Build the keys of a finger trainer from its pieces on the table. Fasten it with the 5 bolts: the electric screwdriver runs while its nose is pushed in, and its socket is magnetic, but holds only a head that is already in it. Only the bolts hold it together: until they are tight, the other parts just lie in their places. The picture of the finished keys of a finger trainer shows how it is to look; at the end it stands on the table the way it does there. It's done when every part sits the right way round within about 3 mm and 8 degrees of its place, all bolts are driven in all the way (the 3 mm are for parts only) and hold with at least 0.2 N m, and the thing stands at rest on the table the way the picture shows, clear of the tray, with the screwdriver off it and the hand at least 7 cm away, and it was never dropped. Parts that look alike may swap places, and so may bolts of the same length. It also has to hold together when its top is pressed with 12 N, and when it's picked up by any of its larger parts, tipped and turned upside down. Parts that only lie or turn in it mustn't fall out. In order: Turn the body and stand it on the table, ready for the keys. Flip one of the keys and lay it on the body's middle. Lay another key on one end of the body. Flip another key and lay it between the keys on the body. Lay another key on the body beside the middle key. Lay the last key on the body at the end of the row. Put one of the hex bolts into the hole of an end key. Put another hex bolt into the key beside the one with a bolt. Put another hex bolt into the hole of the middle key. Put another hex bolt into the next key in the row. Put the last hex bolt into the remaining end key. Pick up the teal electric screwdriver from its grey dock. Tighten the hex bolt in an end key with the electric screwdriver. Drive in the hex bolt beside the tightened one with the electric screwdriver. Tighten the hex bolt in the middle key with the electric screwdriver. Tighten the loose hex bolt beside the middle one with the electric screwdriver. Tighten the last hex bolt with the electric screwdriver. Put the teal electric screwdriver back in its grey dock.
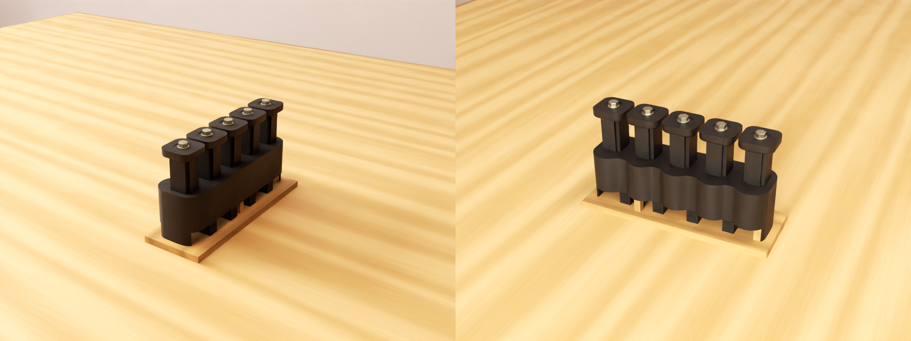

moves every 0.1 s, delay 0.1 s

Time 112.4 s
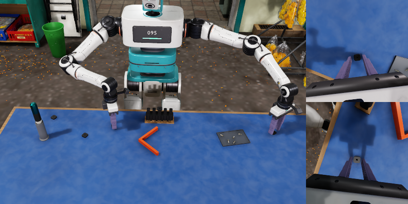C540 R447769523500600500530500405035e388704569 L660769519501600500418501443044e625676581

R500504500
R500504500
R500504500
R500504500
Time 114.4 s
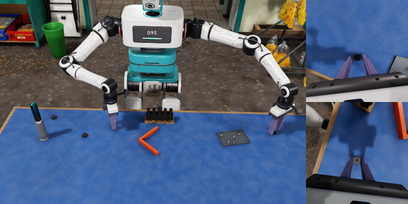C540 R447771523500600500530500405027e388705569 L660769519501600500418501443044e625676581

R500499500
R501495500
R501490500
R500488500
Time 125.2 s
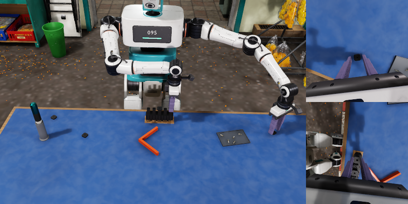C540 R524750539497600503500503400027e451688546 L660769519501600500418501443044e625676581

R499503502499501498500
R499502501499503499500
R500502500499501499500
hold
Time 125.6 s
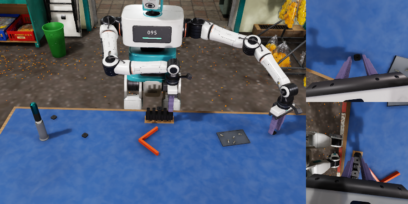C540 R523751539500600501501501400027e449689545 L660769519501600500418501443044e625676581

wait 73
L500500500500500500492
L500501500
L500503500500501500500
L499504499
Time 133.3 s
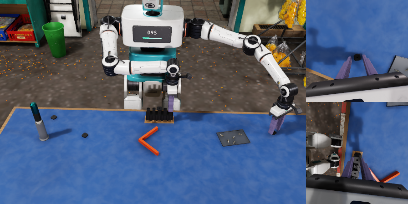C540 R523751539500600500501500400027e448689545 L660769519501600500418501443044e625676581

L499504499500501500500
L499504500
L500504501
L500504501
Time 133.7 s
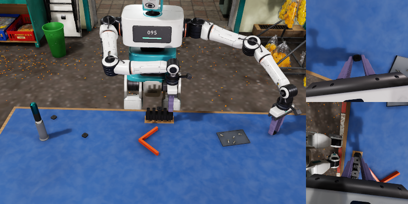C540 R523751539500600500501500400027e448689545 L660770519501600500417501444036e625677581

L500504500
L500504499
L500506499
R500500500 L500501500
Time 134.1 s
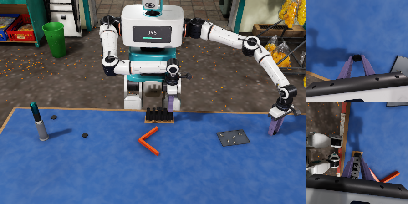C540 R523751539500600500501500400027e448689545 L660771519501600499417500444036e625678580

hold
hold
hold
hold
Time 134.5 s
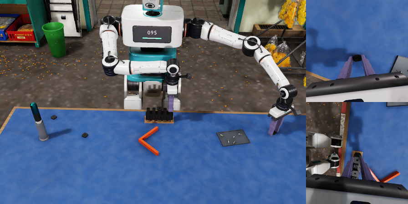C540 R523751539500600500501500400027e448689545 L660771519501600499417500444036e625678581

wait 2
L500500499
L500499499500500500493
hold
L500499500
hold
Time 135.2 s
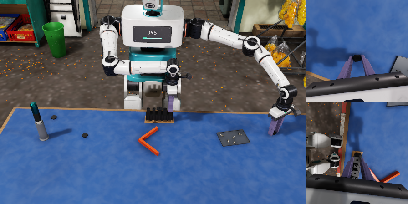C540 R523751539500600501501501400027e448689545 L660771519501600500417501444036e625678581

hold
L500500500500500500471
hold
hold
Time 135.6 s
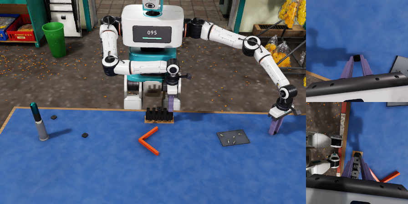C540 R523751539500600501501500400027e448689545 L660771519501600500417501444027e625677581

L500496500
L500492500
L501488500
L501487500
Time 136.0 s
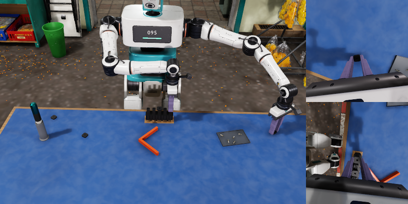C540 R523751539500600500501500400027e448689545 L660769519501600499417501444026e625677581

L500491500
hold
hold
hold
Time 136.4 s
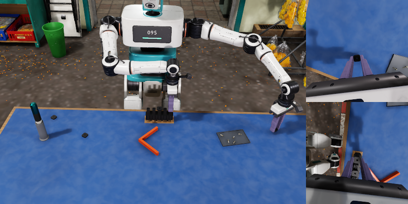C540 R523751539500600500501500400027e448689545 L660765519501600500417501444026e626675582

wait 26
R500500500500500500514
R500500500500500500511
hold
hold
hold
hold
hold
hold
hold
hold
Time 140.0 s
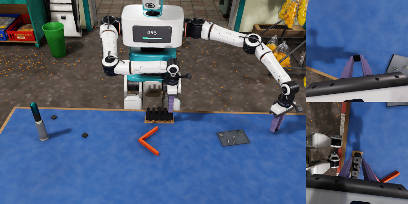C540 R523751539500600500501500400038e448689545 L660765519501600500417501444026e626675582

L497499500
R500497500 L491496500500499502500
R501493500 L482492499501497505500
R501489500 L469485498501495509500
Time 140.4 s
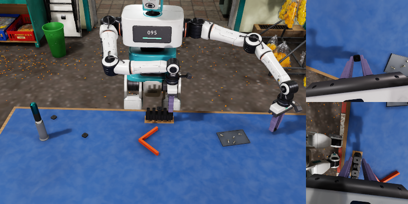C540 R523750539500600500501500400038e448688545 L657764519499600500418499443026e626674583

R499486500500501499470 L458481498501494511500
R495482499500504497500 L455480500501494512500
R490480496500508493500 L454480500502494512500
R485480495501513489500 L453479499502494512500
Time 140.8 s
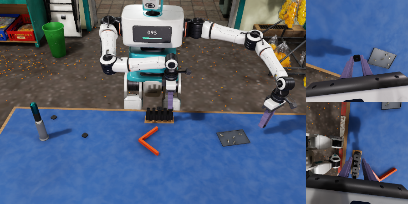C540 R522743539504600500497500400027e446686545 L639756518483599499424487436026e628672587

R481479495502516486500 L451478499503494513500
R478479496503517485500 L452477500503493513500
R478480495504517485500 L453477499503493513500e501494502
R480479495505516485500e456511513 L455478499503494513500
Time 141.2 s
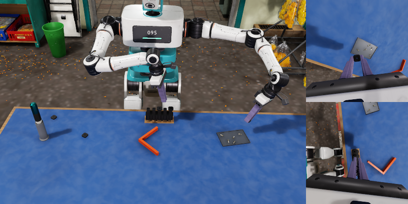C540 R513734537525597500473507404005e427688545 L618746517465594500435476428026e629670589

R481479495505516485500 L455478499503495512500
R481480496506515485500 L455478499504495512500
R481478495507515485500 L454477499504494513500
R480479495509514485500 L452478499504494513500e499496498
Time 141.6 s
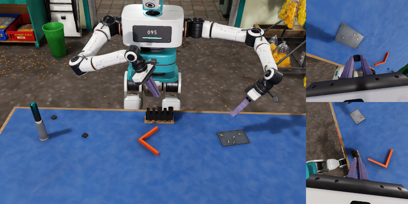C540 R504724534547588499455524414005e408692551 L598737516448586500447468422026e629669590

R480479496509514485500 L452478498505495513500
R479480496510514485500 L452477498505495513500
R479480495511513485500 L452478498505495513500
R479478495512512484500 L452477499505495513500
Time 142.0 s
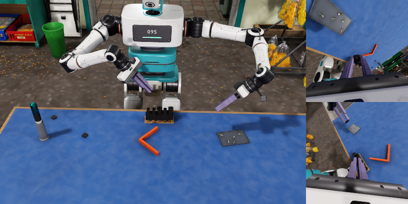C540 R495715532566575499445547431005e392696562 L576727515433574501460465415026e628668588

R479478495512512484500 L453478500505495512500
R479478495513511484500 L455479500505496512500
R480479496514510484500 L456479501506496512500e496498493
R481479496514509485500 L454478500506496512500
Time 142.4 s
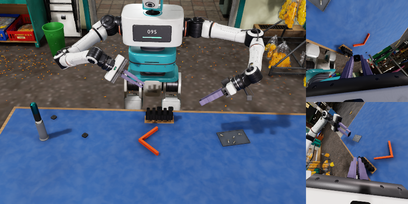C540 R486705530582557499450572452005e381698574 L555717514420560501473465410026e627669586

R481479496514508485500 L453477499506496512500
R481479495514507485500 L453477499506497513500
R480479494515507485500 L453477498506497513500
R480478494515506484500 L455479498506497512500
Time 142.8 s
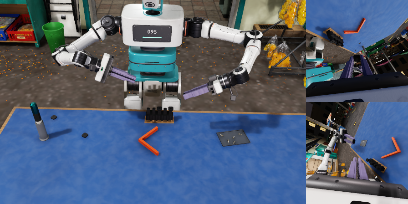C540 R477695527593537499464590477005e375700583 L534707513410544501484470406026e625669581

R483481495514504485500 L457479499506497512500e490501486
R492486496512503489500e500508504 L457478499507498512500
R503491497508502493500 L456477499507498512500e487504482
R514497498504501496500 L454478498507498512500
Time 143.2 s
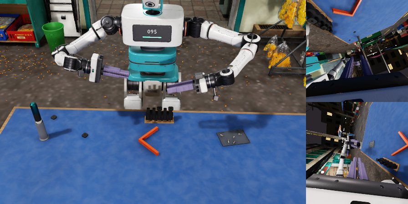C540 R472688525598519498481598498005e373701588 L514698512404527502492478403026e621671574

R521501499 L454478498507498512500
R525506500 L454478498507499513500
R526505499 L454476498507499513500
R526505499500500500500 L453476499507499512500
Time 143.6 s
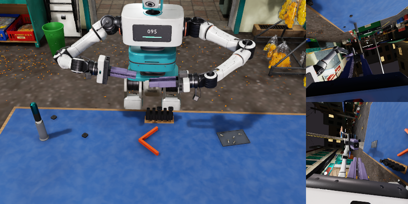C540 R481689525599517498483599500005e376704585 L493687511400508502497487401026e613674565

R525504499 L454477499507499512500
R524504499 L457478498507500512500
R521503499 L463481498506500510500
R515502499 L472487499504500507500
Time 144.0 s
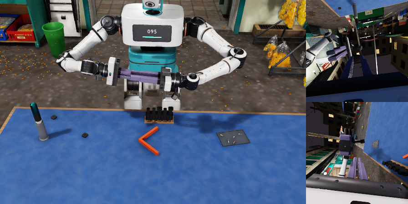C540 R492690525599517499483599500005e381706580 L473677510401489502498497400026e601681555

R510502499 L482492499502500505500
L492496499
hold
hold
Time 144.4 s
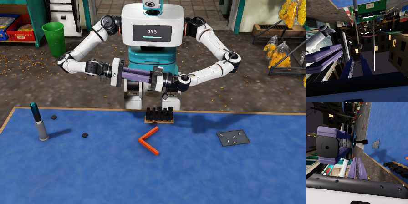C540 R496691524599517498483599500005e383707578 L466674509401483502498500400026e594685552

hold
hold
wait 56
L500500500499499500500
L502502500492498500500
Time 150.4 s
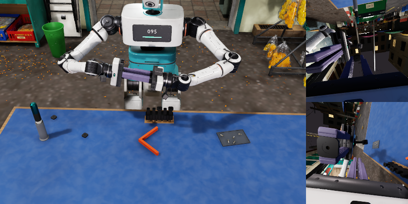C540 R496691524599517498483599500005e383707578 L467674509401483502499499400026e594685552

R500500500500500500540 L504504500482497501500
R500500500500500500540 L506506500469495502500
R500500500500500500540 L507508499459493502500
R500500500500500500540 L508508500454491502500
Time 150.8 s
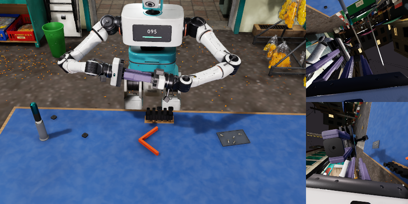C540 R496691524599517498483599500024e383707578 L469676509401483502505464407026e595688553

R500500500500500500524 L508508500451491502500
L509508501451491502500
L509508501451492502500
L509508501451492502500
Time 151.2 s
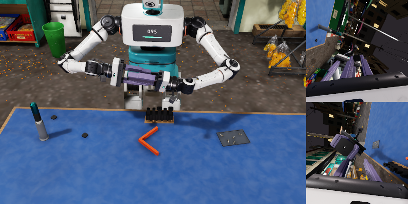C540 R496691524599517498483599500059e383707578 L472680509401483501515411458026e596697557

L509508501451492502500
L509508500451491503500
L509507500451491503500
L509508500451492502500
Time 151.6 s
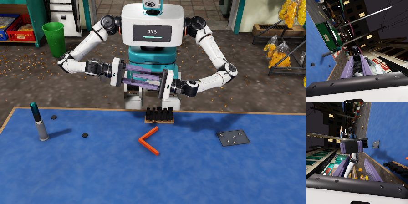C540 R496691524599517498483599500059e383707578 L477683510402483501516407533026e595707561

L509508501450492502500
L508508501450491502500e496516510
L509508501452491502500
L511507504458493502500
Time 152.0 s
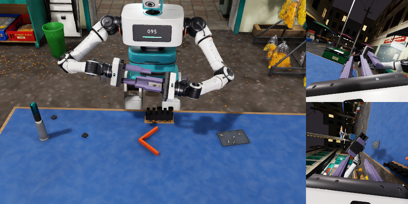C540 R496691524599517498483599500059e383707578 L481687510401483501508457590026e593714566

L513507508466495502500
L516506514479497501500
L519505519491498500500
L520503523
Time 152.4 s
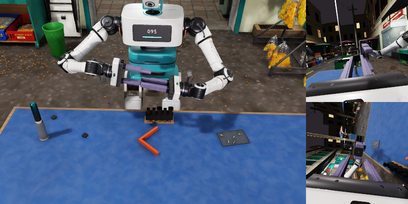C540 R496691524599517498483599500059e383707578 L487689515401483501501498600026e594720572

L518503522
L514503517
L509501511
L503500505
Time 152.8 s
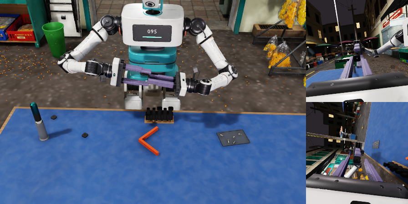C540 R496691524599517498483599500059e383707578 L494691523401483500501499600026e603721582

hold
hold
L500500500499500500500
hold
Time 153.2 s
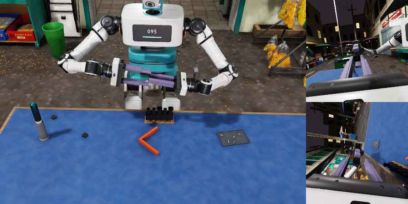C540 R496691524599517498483599500059e383707578 L494691524402483501501499600026e603721583

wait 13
R500500500500500500476
R500500501
R500499501500500500460
R500499501500500500460
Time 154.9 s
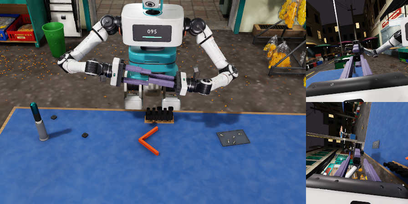C540 R496691524599517498483599500042e383707578 L495691524401483501501500600026e603721583

R500499500500500500468
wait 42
L500500500500500500514
hold
hold
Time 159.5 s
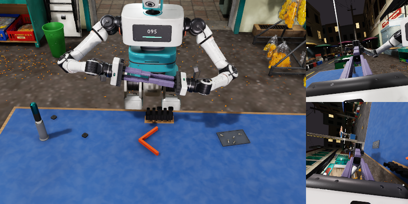C540 R496691525599517498483599500027e383707578 L494691524402483501501500600026e603721583

hold
hold
hold
R499500500 L502501499
R495500500 L508502499
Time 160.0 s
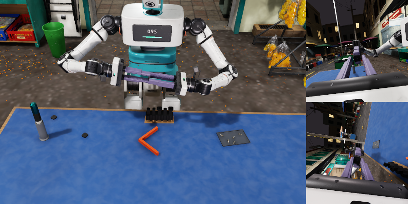C540 R496691525599517498483599500027e383707578 L495691524402483501501500600040e603721583

R491501501499500501500 L517503499501500499500
R489505503494498505500 L530506499504501496500
R493512505489496511500 L540511499508501490500
R502523507482494518500 L542514498515500482500
